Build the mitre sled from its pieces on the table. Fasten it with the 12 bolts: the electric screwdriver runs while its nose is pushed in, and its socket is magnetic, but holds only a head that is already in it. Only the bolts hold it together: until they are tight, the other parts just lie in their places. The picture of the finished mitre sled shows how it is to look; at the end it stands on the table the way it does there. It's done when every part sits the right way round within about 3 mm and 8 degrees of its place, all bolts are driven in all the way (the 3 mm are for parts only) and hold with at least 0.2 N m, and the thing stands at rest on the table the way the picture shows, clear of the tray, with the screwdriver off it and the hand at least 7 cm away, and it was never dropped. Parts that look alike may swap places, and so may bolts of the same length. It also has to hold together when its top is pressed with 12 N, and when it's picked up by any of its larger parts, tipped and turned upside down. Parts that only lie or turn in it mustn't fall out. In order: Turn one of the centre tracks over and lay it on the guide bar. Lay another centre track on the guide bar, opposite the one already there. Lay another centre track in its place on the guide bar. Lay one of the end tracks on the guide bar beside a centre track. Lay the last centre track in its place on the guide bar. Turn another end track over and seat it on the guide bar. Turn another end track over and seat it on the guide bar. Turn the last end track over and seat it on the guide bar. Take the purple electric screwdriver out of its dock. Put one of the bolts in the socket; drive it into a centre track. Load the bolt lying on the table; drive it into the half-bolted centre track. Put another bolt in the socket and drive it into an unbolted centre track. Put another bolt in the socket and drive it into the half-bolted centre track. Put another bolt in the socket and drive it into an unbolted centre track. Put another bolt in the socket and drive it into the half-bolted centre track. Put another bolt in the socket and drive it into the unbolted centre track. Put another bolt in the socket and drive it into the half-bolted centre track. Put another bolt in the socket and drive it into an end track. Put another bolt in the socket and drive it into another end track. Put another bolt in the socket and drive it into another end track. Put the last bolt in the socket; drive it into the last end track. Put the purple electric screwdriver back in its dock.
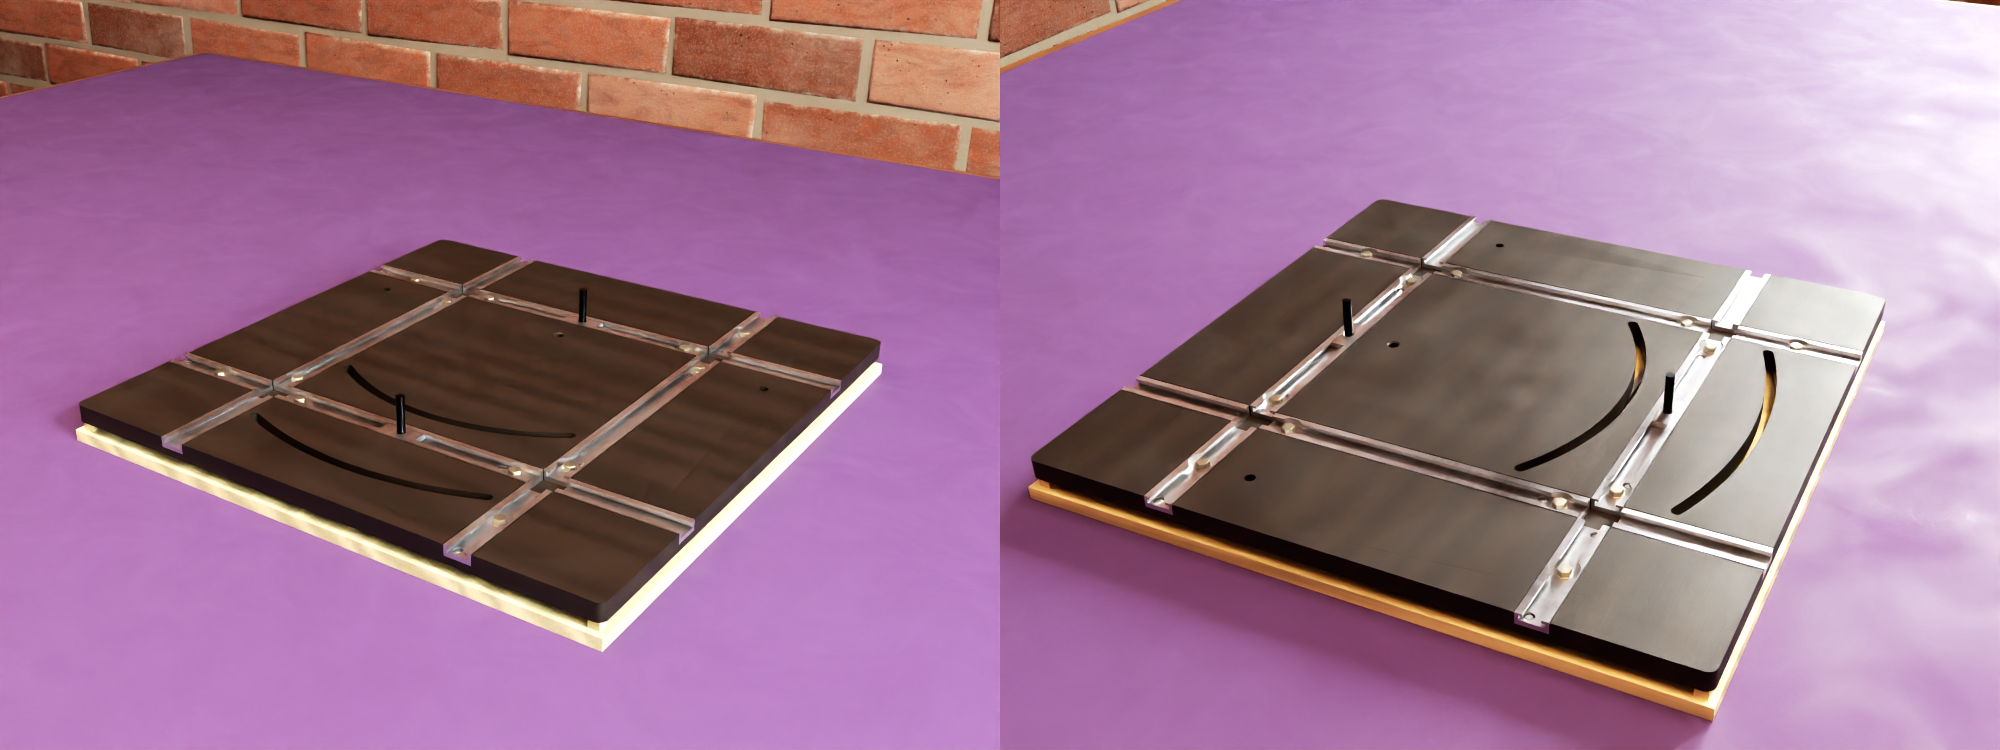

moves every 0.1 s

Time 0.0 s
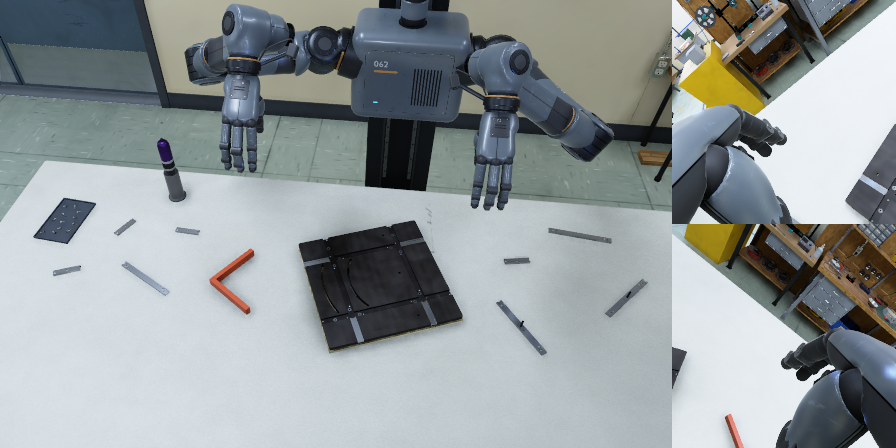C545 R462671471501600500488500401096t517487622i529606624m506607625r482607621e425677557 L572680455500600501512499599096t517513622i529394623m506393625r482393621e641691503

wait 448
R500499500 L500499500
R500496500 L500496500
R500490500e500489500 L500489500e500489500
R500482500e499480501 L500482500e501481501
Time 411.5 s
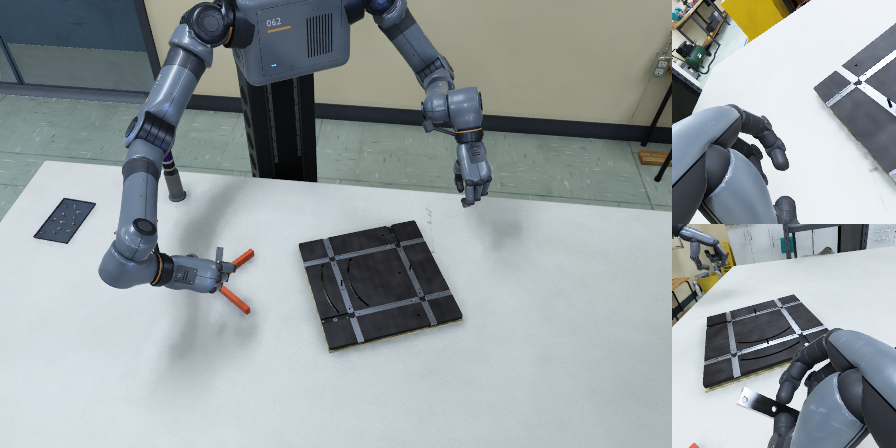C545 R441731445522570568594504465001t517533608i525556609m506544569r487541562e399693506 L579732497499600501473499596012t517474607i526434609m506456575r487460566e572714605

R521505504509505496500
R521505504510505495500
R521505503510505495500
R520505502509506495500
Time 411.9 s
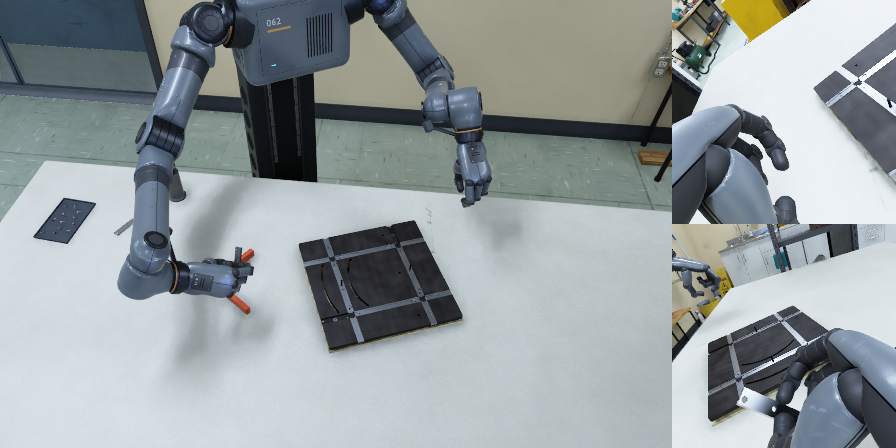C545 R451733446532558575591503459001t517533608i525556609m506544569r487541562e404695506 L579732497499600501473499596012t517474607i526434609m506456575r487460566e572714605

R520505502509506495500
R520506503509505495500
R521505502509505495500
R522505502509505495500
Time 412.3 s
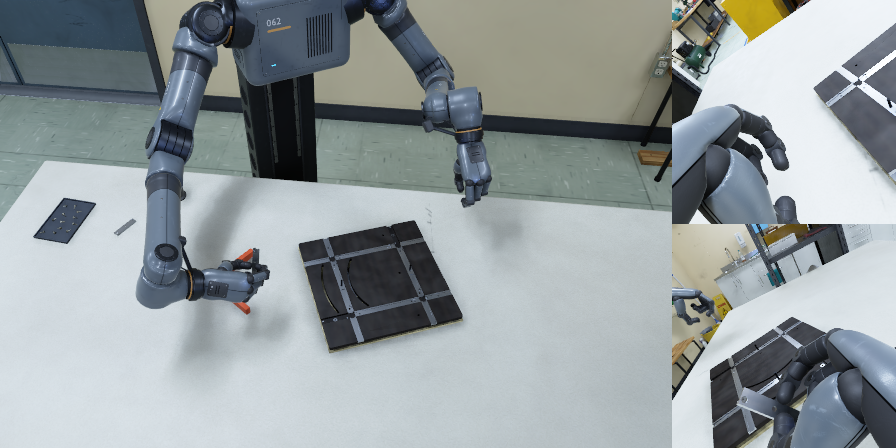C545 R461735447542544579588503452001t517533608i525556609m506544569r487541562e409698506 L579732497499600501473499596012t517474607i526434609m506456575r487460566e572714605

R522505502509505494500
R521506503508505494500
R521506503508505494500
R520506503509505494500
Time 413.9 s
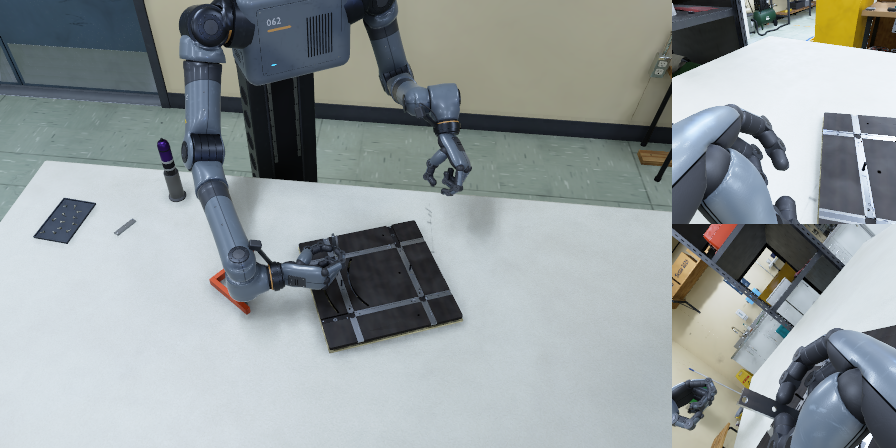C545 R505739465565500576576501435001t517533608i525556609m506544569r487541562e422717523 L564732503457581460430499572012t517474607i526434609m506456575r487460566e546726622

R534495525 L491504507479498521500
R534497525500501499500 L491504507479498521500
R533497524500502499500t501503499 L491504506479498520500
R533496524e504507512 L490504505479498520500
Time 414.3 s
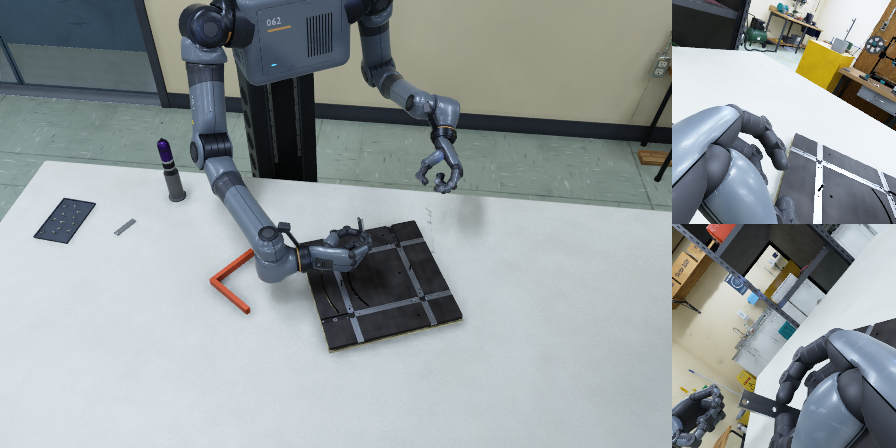C545 R520737475566500575575500434001t517533608i525556609m506544569r487541562e425721531 L559732505438548438429499570012t517474607i526434609m506456575r487460566e534726633

R533495524e500503505 L490503503479498520500
R532495523 L488503500480498518500
R528496521501501499500e503503505 L486504495484498515500
R522496518e498501501 L484503490488499512500
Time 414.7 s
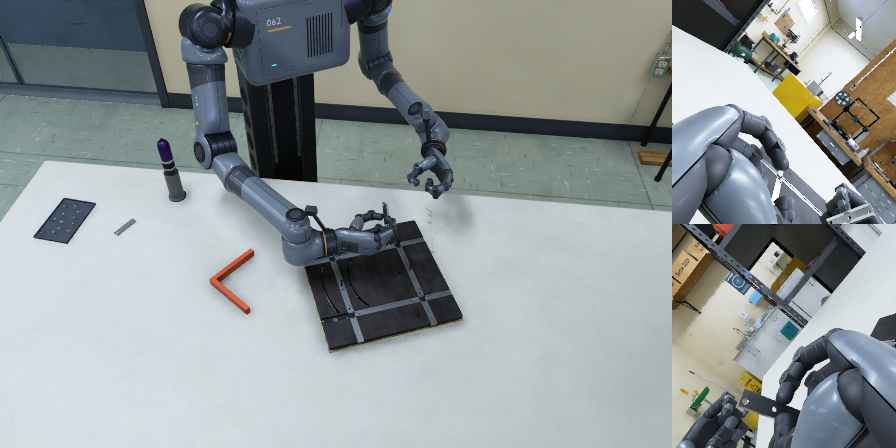C545 R534735485567499575575500433001t517533608i525556609m506544569r487541562e427723533 L553732504432510427427499568012t517474607i526434609m506456575r487460566e533724639

R515498513500501500500 L481501486492500507500
R510498508 L480500483496500503500
R505500504 L484500485499500502500
L490500489500500501500e501502493
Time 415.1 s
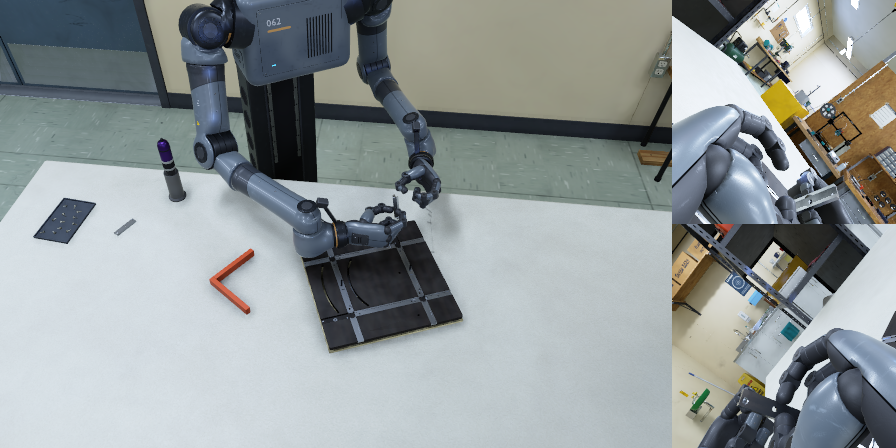C545 R539734489567499574574500433001t517533608i525556609m506544569r487541562e427723534 L545732498432500426426499568012t517474607i526434609m506456575r487460566e531726635

L495499494
L499499498
R500500501
Rt501504498
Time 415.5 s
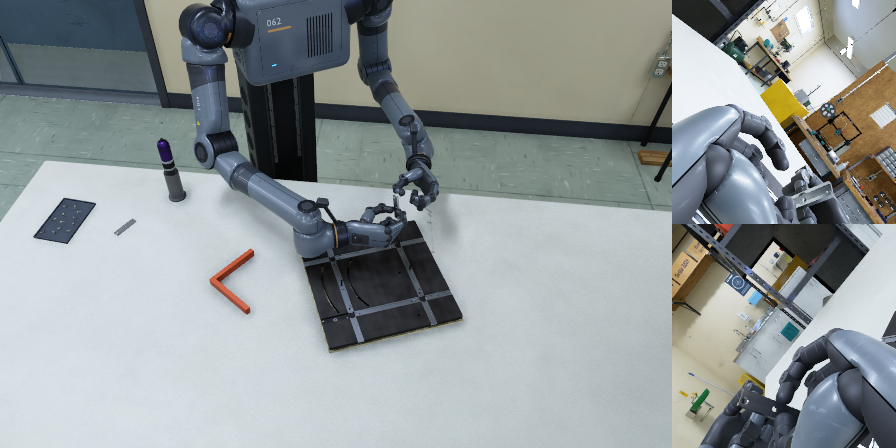C545 R539734489567499574574500433001t517533608i525556609m506544569r487541562e427723534 L544732496432500426426499568012t517474607i526434609m506456575r487460566e532726634

hold
Rt501503498
hold
hold
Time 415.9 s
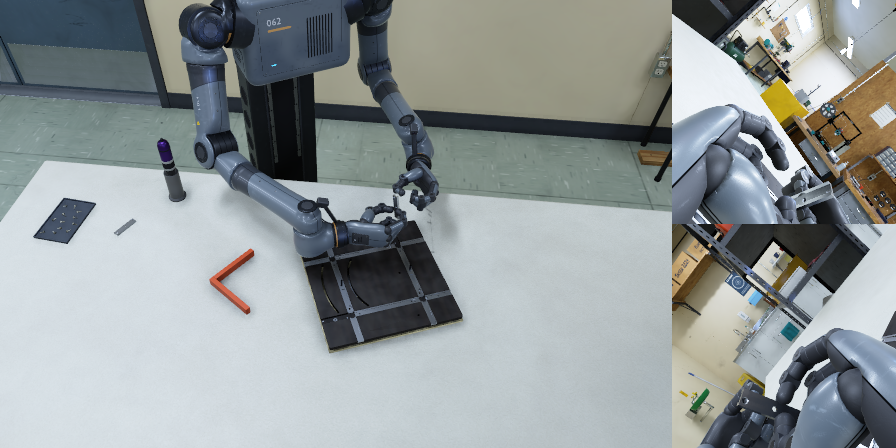C545 R539734490567499574574500433001t517533608i525556609m506544569r487541562e427723534 L544732496432500426426499568012t517474607i526434609m506456575r487460566e532726634

hold
hold
hold
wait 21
L498500498499502500500
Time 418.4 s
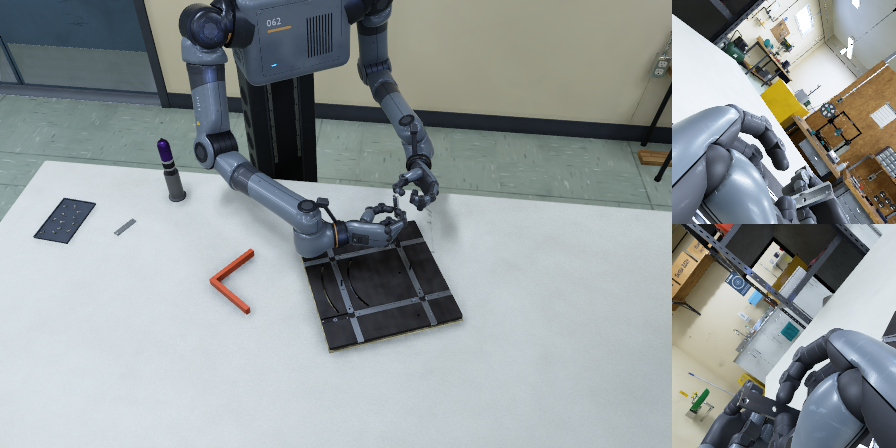C545 R539734490567499574574500433001t517533608i525556609m506544569r487541562e427723534 L544732496431499427427499569012t517474607i526434609m506456575r487460566e533726634

L497500496498504499500
L495499493497507498500
L493498490496509498500
L492497490497509499500
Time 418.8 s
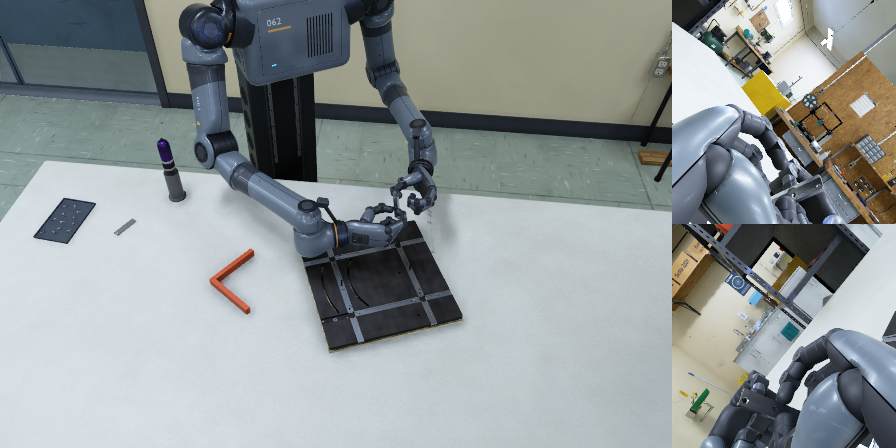C545 R539734490567499574574500433001t517533608i525556609m506544569r487541562e427723534 L541731493424497435435504576012t517474607i526434609m506456575r487460566e538727630

L492497492497507499500e509501488
L494498494498504499500
L495498496
L495500497
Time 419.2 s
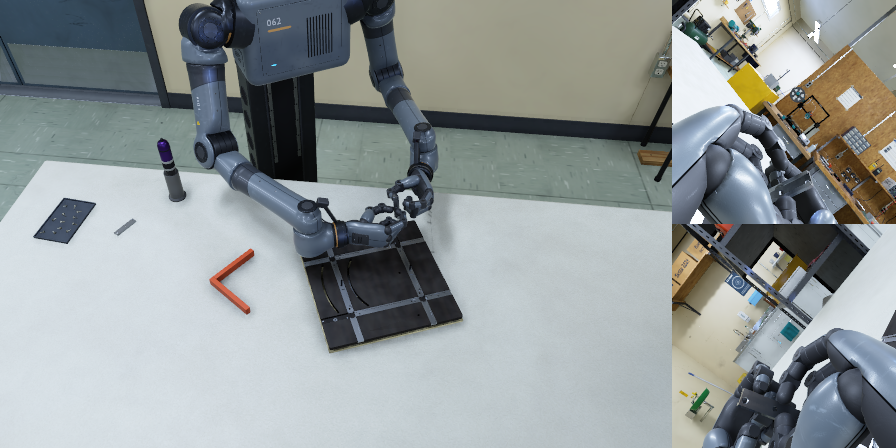C545 R539734490567499574574500433001t517533608i525556609m506544569r487541562e427723534 L538730491421497439439506579012t517474607i526434609m506456575r487460566e540727626

L496500497
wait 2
Lt501499500i500501500
Lt500496500i499504500
hold
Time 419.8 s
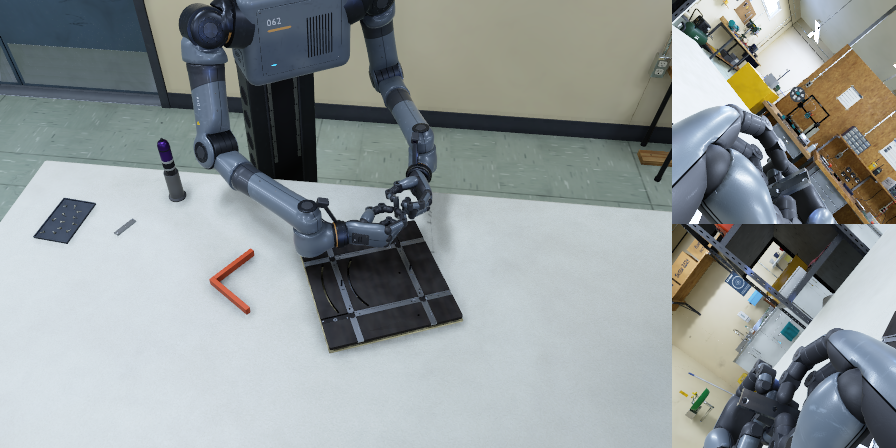C545 R539734490567499574574500433001t517533608i525556609m506544569r487541562e427723534 L538730490421497439439506579011t517473607i526435609m506456575r487460566e540727626

Lt500496500i500504500
Li499505500
hold
Lt500498500i499505500
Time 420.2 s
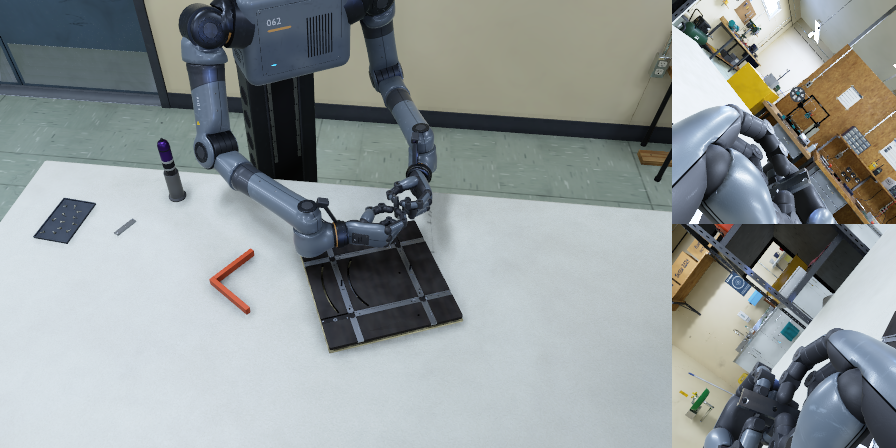C545 R539734490567499574574500433001t517533608i525556609m506544569r487541562e427723534 L538730490421497439439506579004t517469607i525441609m506456575r487460566e540727626

Li500505500
Lt500497500i500499500
Lt500497501i500499500
Lt500496500
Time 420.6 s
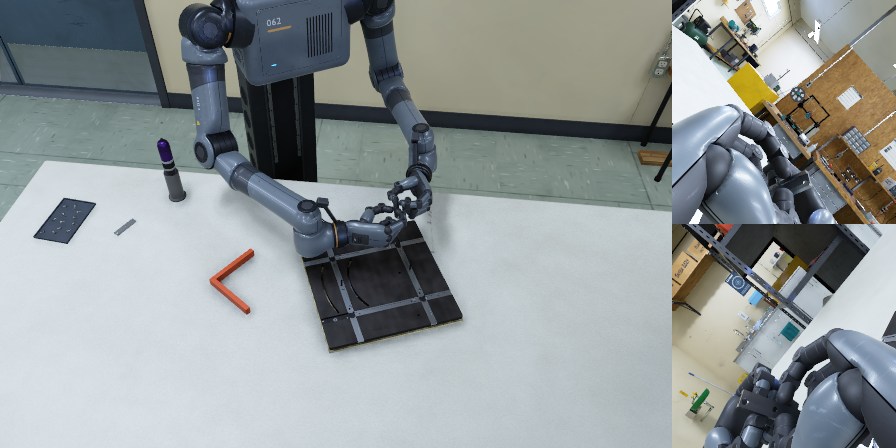C545 R539734490567499574574500433001t517532608i525556609m506544569r487541562e427723534 L538730490421497439439506579001t517466607i525442609m506456575r487460566e540727626

Lt500496500
Lt500500499i500501499
Lt501499499i500503499m500500498r500500499
Lm500500497r500500497
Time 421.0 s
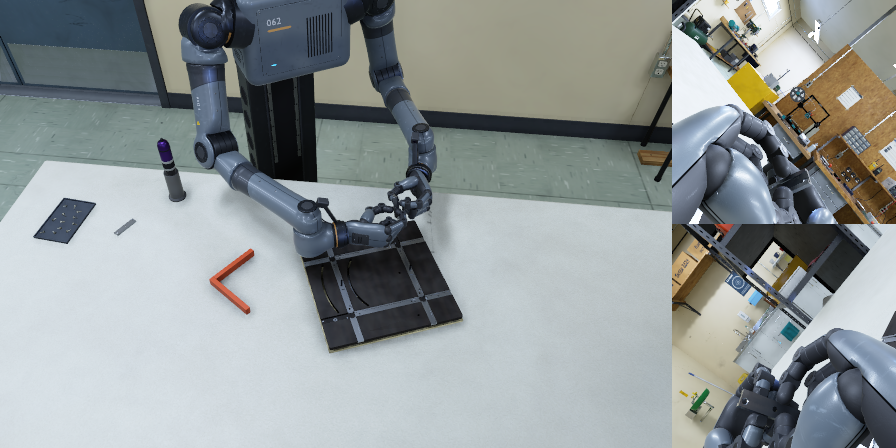C545 R539734490567499574574500433001t517532608i525556609m506544569r487541562e427723534 L538730490421497439439506579000t517465608i525441609m506456575r487460566e540727626

Li500503499
Lt500498499m500500497r500500497
Lm500500497r500499498
Lr500499498
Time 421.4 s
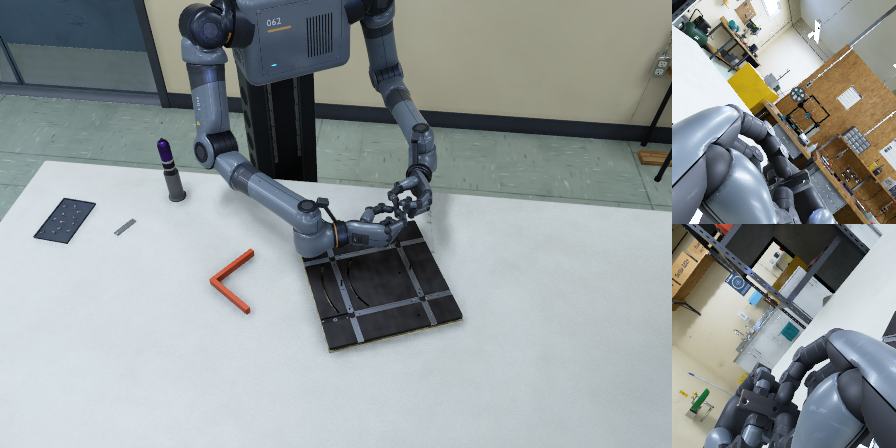C545 R539734490567499574574500433001t517532608i525556609m506544569r487541562e427723534 L538730490421497439439506579000t517466608i525442609m506456571r487460563e540727626

hold
Rt501502499i500499500 Lm500500499
Rt500501500
Rt500499500i500501500
